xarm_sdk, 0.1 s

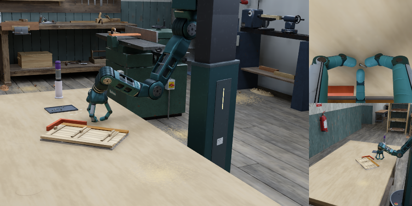R 226 429 0, 0 0 -100, -100 0 0, 21, tips 0 -19 136, 17 10 136, -16 9 136. Base. Camera -1281 1561 593, 68 -68 -26, -70 -71 3
arm.set_servo_cartesian([226.0, 429.4, -0.2, 179.9, 0.2, -90.2])
arm.set_gripper_position(123)
arm.move_thumb(0.0, -18.7, 136.2)
arm.move_index(16.7, 9.6, 136.0)
arm.move_middle(-16.4, 9.5, 136.1)
base.move(0.0, 0.0, 0.0)

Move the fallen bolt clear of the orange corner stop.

arm.set_servo_cartesian([226.0, 429.5, 16.6, 180.0, 0.3, -90.2])
arm.set_gripper_position(52)
arm.move_thumb(0.0, -13.3, 134.0)
arm.move_index(10.8, 6.7, 132.9)
arm.move_middle(-10.5, 6.5, 133.0)
